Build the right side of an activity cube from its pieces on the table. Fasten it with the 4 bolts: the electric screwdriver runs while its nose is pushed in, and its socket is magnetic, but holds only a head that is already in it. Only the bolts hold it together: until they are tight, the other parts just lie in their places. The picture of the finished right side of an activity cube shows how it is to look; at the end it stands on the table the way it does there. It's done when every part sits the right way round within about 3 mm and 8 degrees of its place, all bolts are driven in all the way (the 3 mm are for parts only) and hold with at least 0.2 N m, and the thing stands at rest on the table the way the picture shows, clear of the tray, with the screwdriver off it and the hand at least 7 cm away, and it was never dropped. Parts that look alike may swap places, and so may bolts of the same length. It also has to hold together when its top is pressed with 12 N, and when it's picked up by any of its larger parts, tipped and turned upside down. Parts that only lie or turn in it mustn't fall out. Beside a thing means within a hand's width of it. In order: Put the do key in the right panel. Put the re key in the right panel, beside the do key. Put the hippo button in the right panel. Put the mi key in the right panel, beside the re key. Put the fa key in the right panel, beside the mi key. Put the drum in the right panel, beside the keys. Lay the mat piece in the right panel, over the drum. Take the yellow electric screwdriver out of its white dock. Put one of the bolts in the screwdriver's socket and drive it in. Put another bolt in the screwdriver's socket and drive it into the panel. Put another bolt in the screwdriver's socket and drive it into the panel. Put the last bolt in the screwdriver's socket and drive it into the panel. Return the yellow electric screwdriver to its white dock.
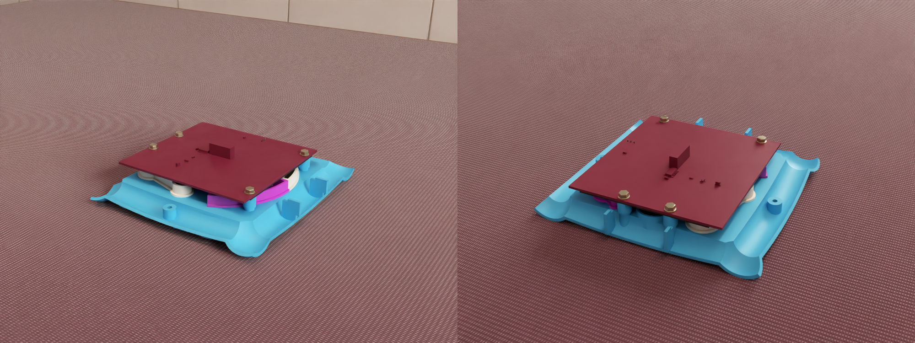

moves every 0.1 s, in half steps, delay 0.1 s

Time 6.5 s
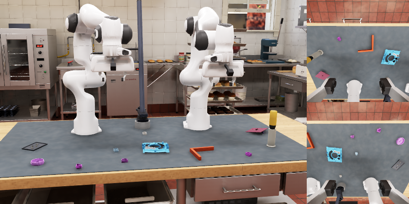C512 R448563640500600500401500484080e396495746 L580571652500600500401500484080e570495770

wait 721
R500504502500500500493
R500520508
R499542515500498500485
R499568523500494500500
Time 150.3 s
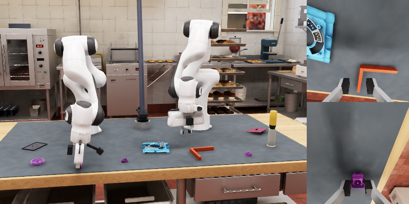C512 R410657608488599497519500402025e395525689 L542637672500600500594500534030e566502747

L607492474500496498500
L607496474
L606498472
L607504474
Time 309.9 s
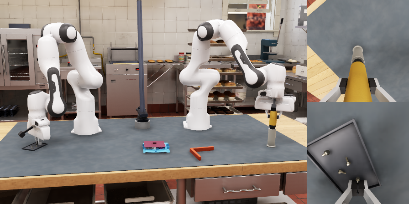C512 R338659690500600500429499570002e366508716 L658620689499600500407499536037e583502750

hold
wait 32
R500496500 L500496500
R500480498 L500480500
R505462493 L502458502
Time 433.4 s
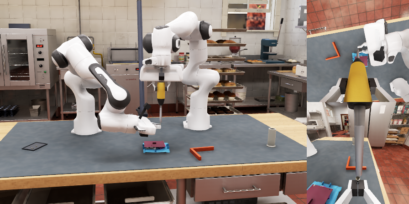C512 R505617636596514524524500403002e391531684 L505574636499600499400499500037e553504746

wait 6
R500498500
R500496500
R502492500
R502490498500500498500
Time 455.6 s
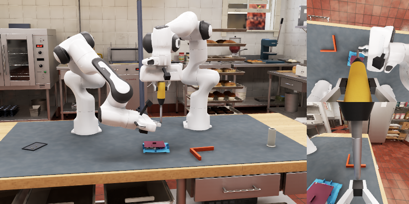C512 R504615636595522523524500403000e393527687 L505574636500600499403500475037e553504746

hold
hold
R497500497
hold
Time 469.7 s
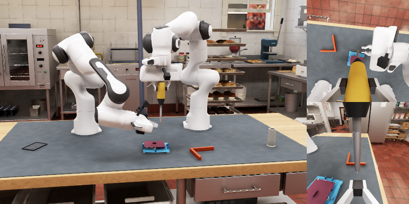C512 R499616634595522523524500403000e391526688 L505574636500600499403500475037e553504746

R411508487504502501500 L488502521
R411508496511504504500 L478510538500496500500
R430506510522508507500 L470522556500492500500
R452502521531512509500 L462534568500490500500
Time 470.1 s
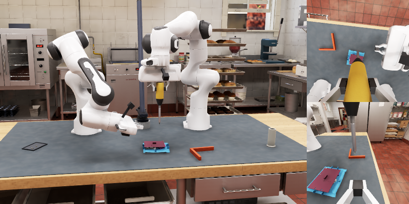C512 R482617632595522522522504402000e384523691 L503575640500600499404499473037e553503748

R465500526533514511500 L457540573500488500500
R471502525535514510500 L457544573500486500500
R475502524535514510500 L459552571502486500500
R475504524535516509500 L460560569502486500500
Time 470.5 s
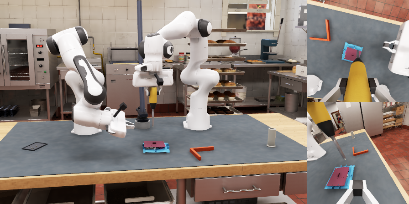C512 R473618637595524518511528405000e382517697 L495584655500600499407499464037e554500755

R478504528533516509500 L465568561500486500500
R478504530533514509500 L471570552500488500500
R480502529533514509500 L481570541500490500500
R480504529534516507500 L490564527500490500500
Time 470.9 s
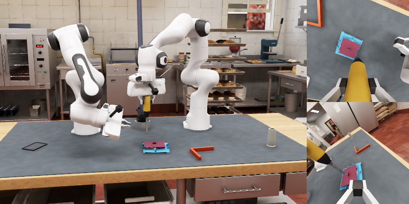C512 R468618643595527513497552415000e383512702 L487598669500600499411500454037e552500757

R482504531534516507500 L494550512
R483504533534516507500 L497534503
R483502533534516507500 L498514500
R483504533534516505500
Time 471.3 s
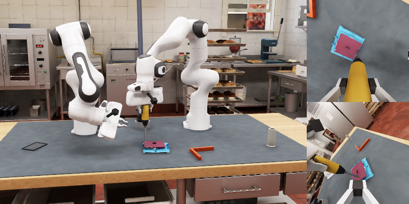C512 R464619650595529508484572433000e384508708 L485610672500600499413500450037e550501755

R487506534532516505500
R490506535534518505500
R490506535534518505500
R490508535534516505500
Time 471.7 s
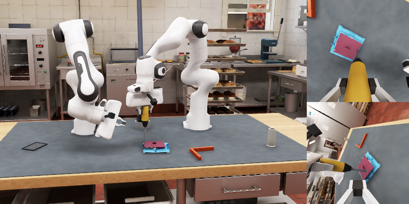C512 R461620657595531503473586456000e387504714 L485610672500600499413500451037e550502754

R491508535533516503500
R493508534533518503500
R495508534533518503500
R498508535533518503500
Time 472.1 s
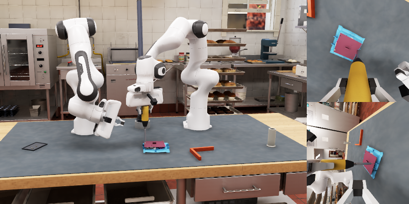C512 R459622664594533498467593484000e390502719 L485610672500600499413500450037e550502754

R498510535533518501500
R500512535531518501500
R502514534533518501500
R504514534533520501500
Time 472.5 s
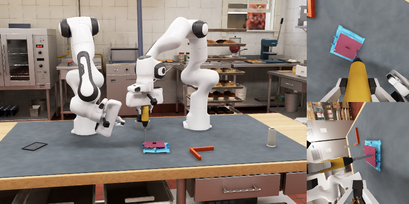C512 R458624672594535494466593512000e393500724 L485610672500600499413500450037e550502754

R505516532533520501500
R509516531533518499500
R513516530533520499500
R516518527533520499500
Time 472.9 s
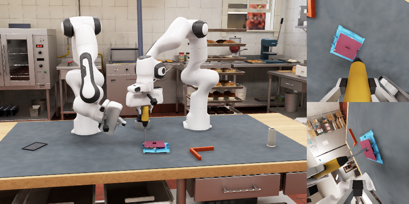C512 R460627679592537489470587540000e395499726 L485610672500600499413500450037e550502754

R520518524532520497500
R522518524532520497500
R521518522530520497500e492510475
R524520517532520497500
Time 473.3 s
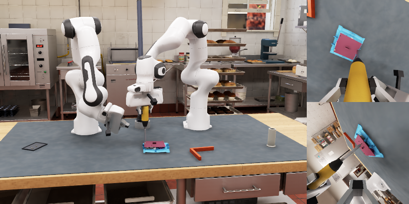C512 R464631684591538484480574564000e396500723 L485610672500600499413500451037e550502754

R527520512532520497500
R529522510532520497500
R530522506532522495500
R530520504532522495500
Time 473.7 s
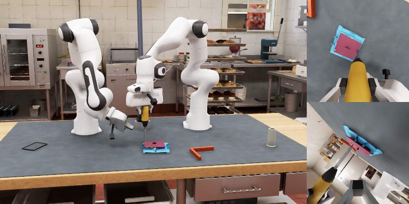C512 R469636687589540480494556582000e393504714 L485610672500600499413500451037e550502754

R529518502532522495500
R531518501531522493500
R530520497529522493500
R530520495529520493500
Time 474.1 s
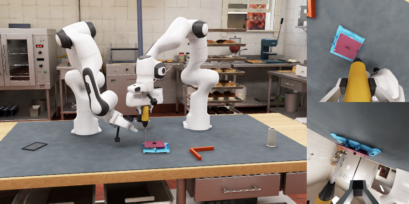C512 R476640688587541474511535593000e392510704 L485610672500600499413500450037e550502754

R532518495531520493500e492538455
R534520494531522493500
R539522491527522492500
R542526488521516493500
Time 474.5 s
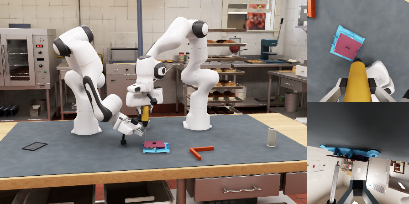C512 R483644687585543470528511595000e391519694 L485610672500600499413500451037e550502754

R540524487514510497500
R530520489506504499500
R515512495
R503506497
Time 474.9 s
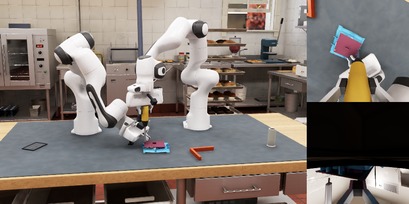C512 R491650684584544468536500593000e394527687 L485610672500600499413500451037e550502754

R500504500
hold
R498504500
hold
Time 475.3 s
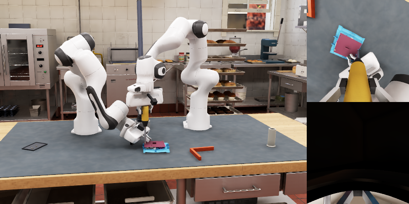C512 R492651684584543468536500593000e394528686 L485610672500600499413500450037e550502754

R500504500
R500504500
hold
hold
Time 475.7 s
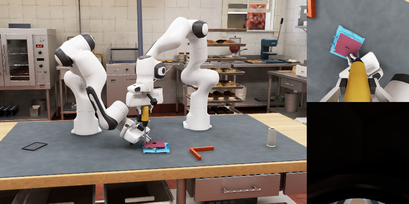C512 R492651684584543468536500593000e394529686 L485610672500600499413500451037e550502754

hold
hold
hold
hold
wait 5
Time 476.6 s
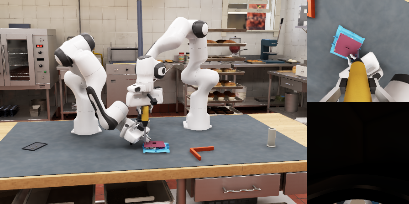C512 R491651684584543468536500593000e394529686 L485610672500600499413500451037e550502754

hold
hold
hold
hold
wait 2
